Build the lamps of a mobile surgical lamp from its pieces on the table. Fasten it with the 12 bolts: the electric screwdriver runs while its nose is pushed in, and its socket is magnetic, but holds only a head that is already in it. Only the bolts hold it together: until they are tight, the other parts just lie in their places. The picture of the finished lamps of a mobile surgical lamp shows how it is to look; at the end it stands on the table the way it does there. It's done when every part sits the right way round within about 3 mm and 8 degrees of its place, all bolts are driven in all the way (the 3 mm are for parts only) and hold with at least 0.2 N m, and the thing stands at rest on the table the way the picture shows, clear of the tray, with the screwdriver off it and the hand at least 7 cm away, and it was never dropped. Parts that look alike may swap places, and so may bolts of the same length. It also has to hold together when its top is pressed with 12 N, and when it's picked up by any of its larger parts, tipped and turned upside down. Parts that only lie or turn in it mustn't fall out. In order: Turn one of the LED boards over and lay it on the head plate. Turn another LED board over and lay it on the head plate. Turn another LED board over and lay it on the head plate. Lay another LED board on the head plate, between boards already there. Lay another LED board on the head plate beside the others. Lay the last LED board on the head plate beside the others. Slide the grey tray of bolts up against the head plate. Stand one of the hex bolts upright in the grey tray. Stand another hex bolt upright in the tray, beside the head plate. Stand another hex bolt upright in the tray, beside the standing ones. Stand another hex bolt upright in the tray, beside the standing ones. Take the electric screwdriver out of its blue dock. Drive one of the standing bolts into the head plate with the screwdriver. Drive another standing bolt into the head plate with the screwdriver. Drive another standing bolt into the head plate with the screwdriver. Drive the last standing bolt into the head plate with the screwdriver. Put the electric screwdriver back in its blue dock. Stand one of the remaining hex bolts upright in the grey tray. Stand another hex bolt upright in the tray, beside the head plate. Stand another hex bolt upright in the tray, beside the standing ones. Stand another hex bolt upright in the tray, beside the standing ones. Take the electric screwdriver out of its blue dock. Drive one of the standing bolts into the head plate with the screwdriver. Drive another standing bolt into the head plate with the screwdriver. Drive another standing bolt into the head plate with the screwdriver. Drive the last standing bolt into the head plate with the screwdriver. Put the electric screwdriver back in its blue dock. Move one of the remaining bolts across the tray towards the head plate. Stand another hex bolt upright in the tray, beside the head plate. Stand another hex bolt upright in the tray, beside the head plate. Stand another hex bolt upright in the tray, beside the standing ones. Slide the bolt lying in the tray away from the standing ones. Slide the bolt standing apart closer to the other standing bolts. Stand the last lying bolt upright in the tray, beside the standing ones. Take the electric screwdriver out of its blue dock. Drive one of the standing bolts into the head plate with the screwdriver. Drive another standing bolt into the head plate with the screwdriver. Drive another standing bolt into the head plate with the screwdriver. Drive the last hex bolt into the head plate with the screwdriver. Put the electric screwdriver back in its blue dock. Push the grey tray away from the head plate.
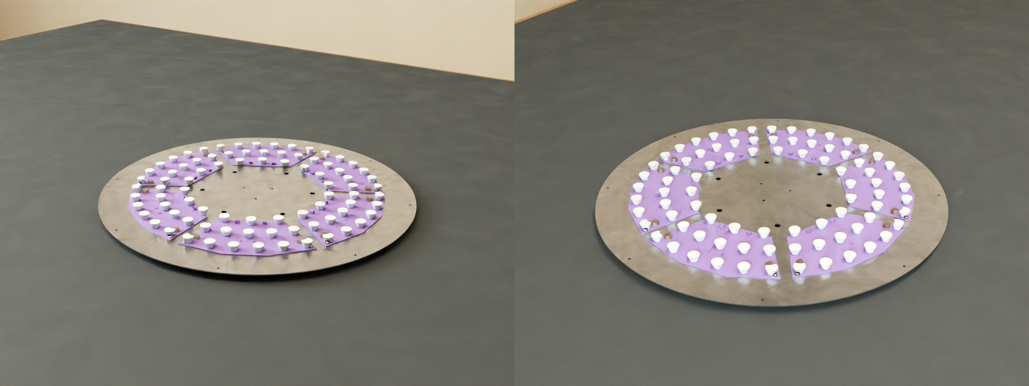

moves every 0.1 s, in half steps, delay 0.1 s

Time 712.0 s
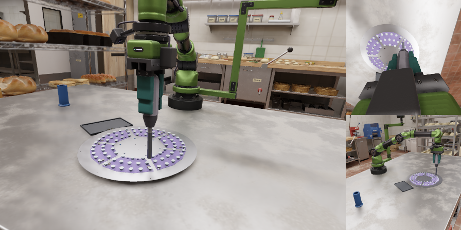C518 R488530351500600499463499407030e501477428

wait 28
R498498501
R491498513499504498500
R479500529499508496500
R466498551498512494500
R455496570498514494500
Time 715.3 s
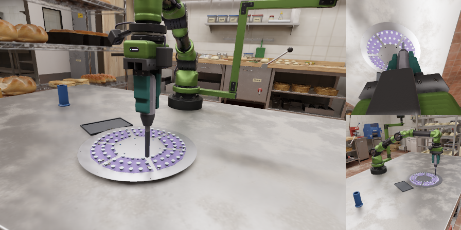C518 R485530354501600499460499408030e499472431

R449494580496516493500
R446496583496518493500
R444498583498520492500
R446498583498518492500
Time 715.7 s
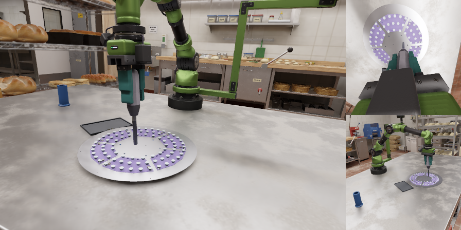C518 R473529373507600495447499415030e492454450

R446498585496518493500
R448498584496518493500
R446498583496518493500
R443496582497518495500
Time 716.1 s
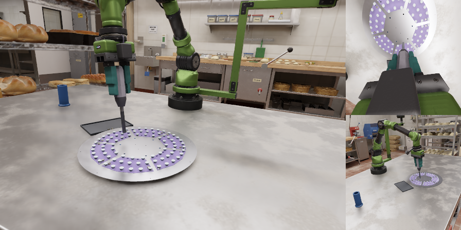C518 R463529389511599491437500422030e490448460

R447500579497518495500
R451504571497516495500
R470514550499510496500
R488522524499504498500
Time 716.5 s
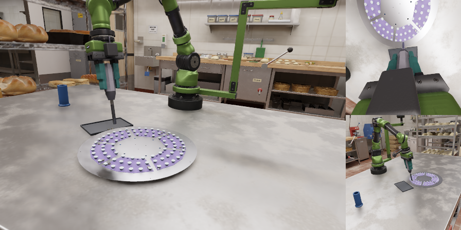C518 R450530407514598486427500432030e488444471

R500518506499502498500
hold
hold
hold
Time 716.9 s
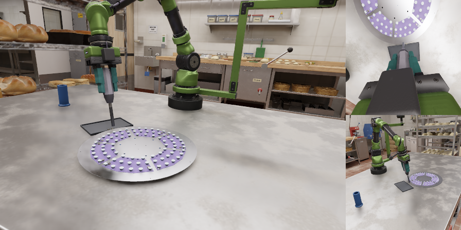C518 R450533409515598485426501433030e487444471

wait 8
R498498501
R495502503
R493504506
R494504508
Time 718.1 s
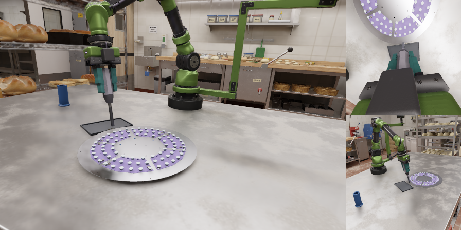C518 R449534409515598485426501433030e487444471

R495504505
R497506503
R500506500
R500504500
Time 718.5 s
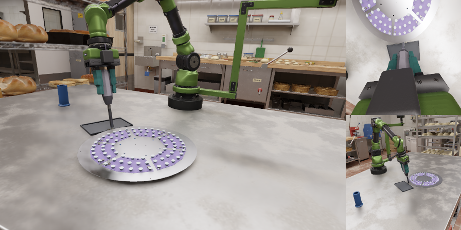C518 R448535410515598485426501433030e486444471

R502504499
R502504499
R500498500
hold
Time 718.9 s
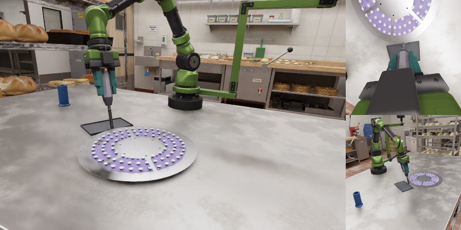C518 R448536410514598485426501433030e486445471

hold
hold
hold
hold
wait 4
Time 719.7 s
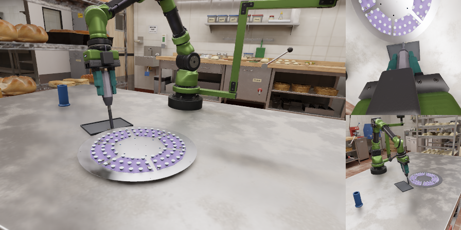C518 R448536410515598485426501433030e486445471

hold
hold
hold
R498500499
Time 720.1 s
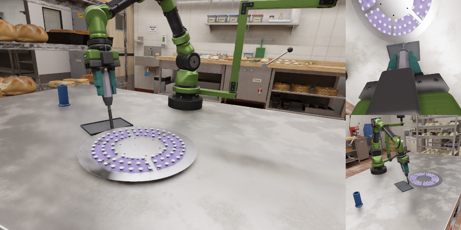C518 R448536410515598485426501433030e486445471

R498502499
R498504501
R499504504499500502500
R501502504
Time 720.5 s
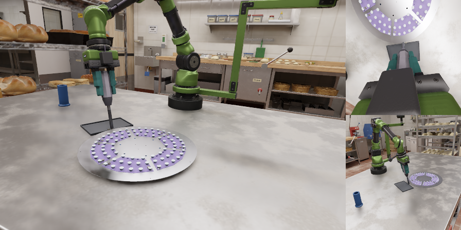C518 R448536410515598485426501433030e485445471

R503502503
R504500501
hold
R503500497
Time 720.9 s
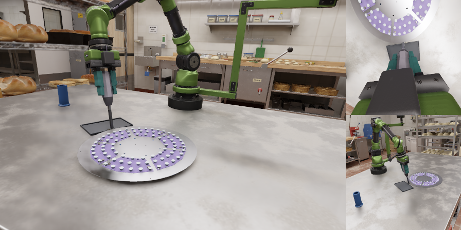C518 R449536410513598484426499433030e486444471

R501500496
R499500496
R497502497
R496502499
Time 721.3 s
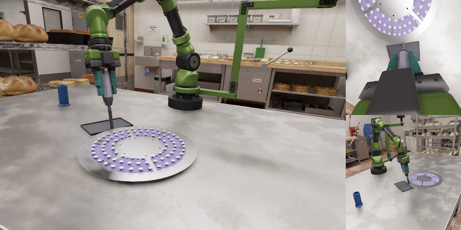C518 R448536410514598485426501433030e486445471

hold
R497500503
hold
R501500502
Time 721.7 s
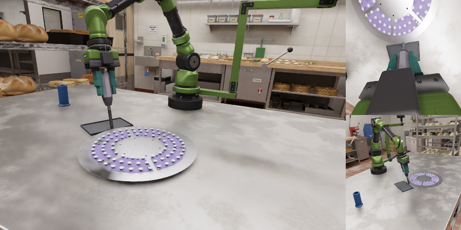C518 R448536410514598484426500433030e486445471

R502500499
hold
hold
hold
hold
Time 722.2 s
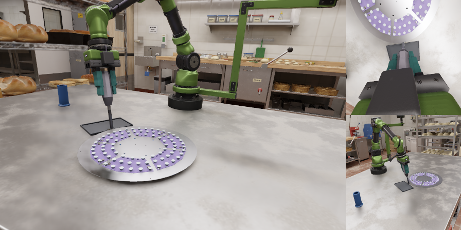C518 R448536410514598485426500433030e486444471

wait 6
R500504500
R502508499
R501510498
hold
R502506499
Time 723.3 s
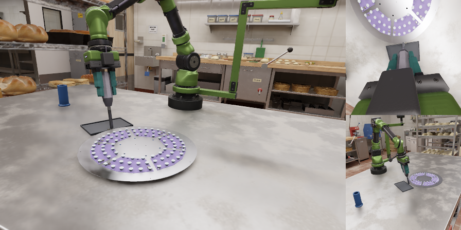C518 R448536409514598484426500433030e486445471

hold
R502498501
R501482504
R504470501500500500500
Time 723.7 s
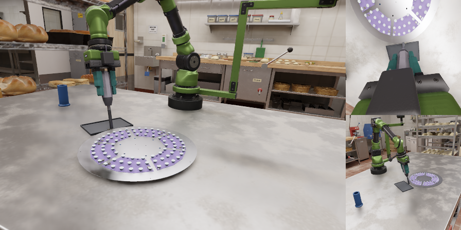C518 R448536410514598484426500433030e486444471

R507464494
R508474492
R505488495
hold
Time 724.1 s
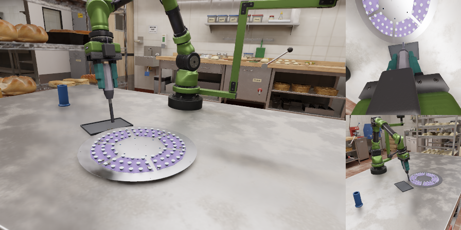C518 R450530409514598484426500433030e488443472

hold
R498498501
hold
hold
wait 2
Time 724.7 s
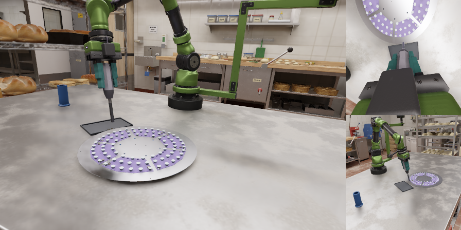C518 R450530409513598484426499433030e488443472

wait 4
R499502502
R495506505
R493508506
R493506506
R493506506
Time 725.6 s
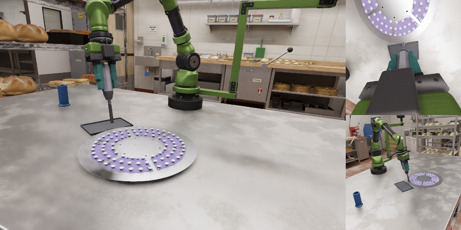C518 R449531410513598484426499433030e488443472

R495508503
R498510501
R502510499
R502508499
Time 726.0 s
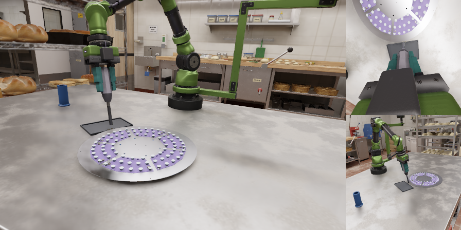C518 R448533410514598484426500433030e487444472

R501506498
R501506498
R502504499
R500504500
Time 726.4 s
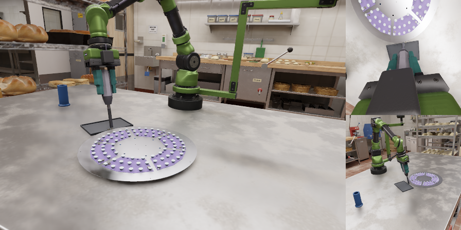C518 R448535410513598484426499433030e486444471

R499504498
hold
R500498500
hold
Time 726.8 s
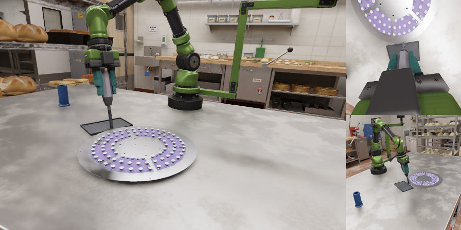C518 R448536410514598484426500433030e486444471

hold
hold
hold
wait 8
R501500502
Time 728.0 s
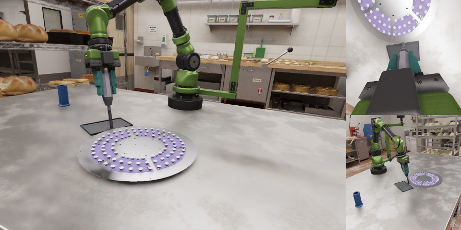C518 R448536410514598484426499433030e486444471

R503502503
R504502501
R504502499502500499500
R501502498
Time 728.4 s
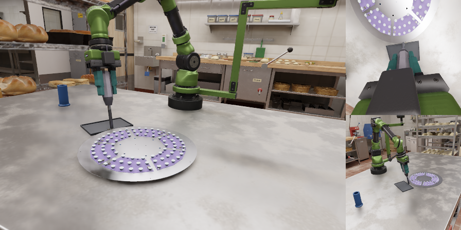C518 R449536410513598484426499433030e487444472

R499502496
R497502497
R496502499
R496502501
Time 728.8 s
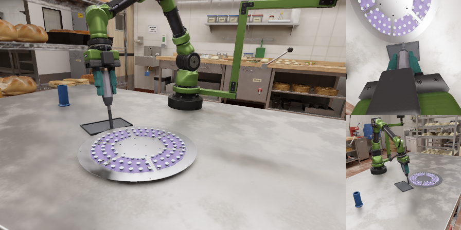C518 R448536410514598485426500433030e486445471

R497502503
R499500504
R499500504
R501500504
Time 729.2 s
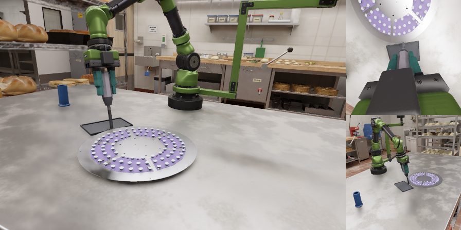C518 R448536410514598484426500433030e486444471

R502500501
R504500499
R503500497
R499500498
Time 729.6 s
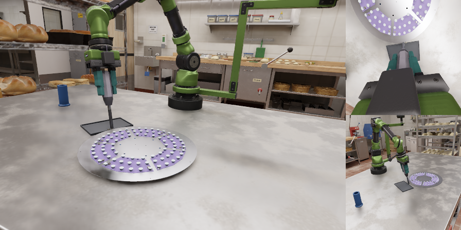C518 R449536410513598484426499433030e486444472

hold
R498502501
hold
hold
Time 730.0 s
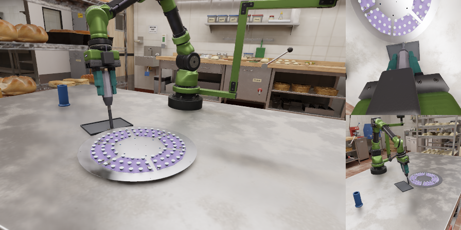C518 R448536410514598484426500433030e486444471

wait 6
R500504500
R501508498
R501512498
hold
hold
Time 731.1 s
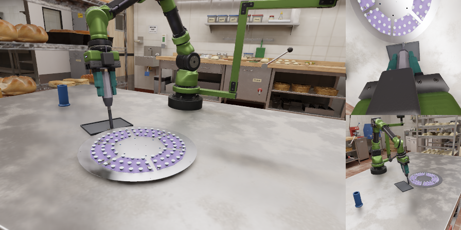C518 R448536410514598484426500433030e486445471

hold
R501496502
R499480502504500499500
R500468500
